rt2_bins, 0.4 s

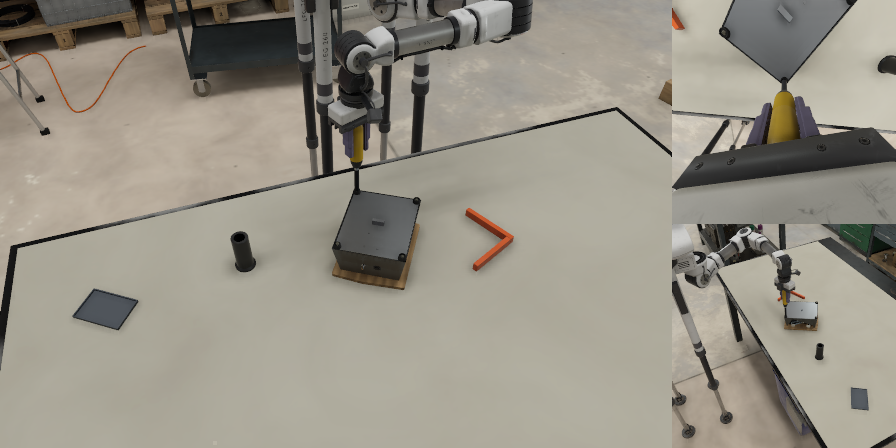R 631 -231 222, 0 0 -100, 34 -94 0, 30. Base. Camera 1526 -526 954, -67 18 -72, 30 95 -4

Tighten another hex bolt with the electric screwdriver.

0 128 128 128 128 128 128 208 128 128 128
